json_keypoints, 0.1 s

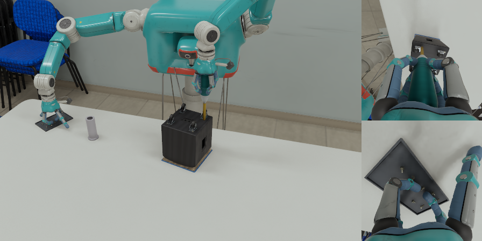R 332 -614 768, 0 0 -100, 92 -39 0, 11, tips 0 -12 111, 95 0 110, 0 12 111, -92 0 112. L 429 112 1067, 0 0 -100, 78 62 0, 26, tips 0 20 122, 20 0 122, 0 -20 122, -21 0 122. Base. Camera 1589 264 1693, -82 -17 -55, -20 98 -1
{"right": {"points": [331.7, -613.8, 888.0, 317.5, -608.1, 768.0, 346.1, -620.0, 768.0], "thumb": [0.0, -12.2, 110.7], "index": [95.0, 0.0, 109.7], "middle": [0.0, 12.2, 110.7], "ring": [-92.0, 0.0, 112.2]}, "left": {"points": [428.3, 111.5, 1186.9, 446.9, 126.0, 1067.0, 410.7, 97.4, 1066.8], "thumb": [0.0, 19.7, 121.8], "index": [19.6, 0.0, 122.0], "middle": [0.0, -19.8, 122.1], "ring": [-20.9, 0.0, 121.7]}, "base": [0.0, 0.0, 0.000]}

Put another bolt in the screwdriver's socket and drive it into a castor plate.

{"right": {"points": [331.9, -613.4, 882.3, 317.7, -607.6, 762.3, 346.5, -619.7, 762.3], "thumb": [0.0, -11.9, 110.8], "index": [97.0, 0.0, 107.7], "middle": [0.0, 11.8, 110.7], "ring": [-95.9, 0.0, 108.3]}, "left": {"points": [428.1, 111.9, 1182.2, 440.4, 122.1, 1062.3, 415.7, 102.8, 1062.2], "thumb": [0.0, -9.3, 102.8], "index": [-21.8, 5.0, 85.1], "middle": [1.0, 18.2, 92.1], "ring": [20.1, 5.0, 86.7]}, "base": [-0.2, 0.0, 0.000]}
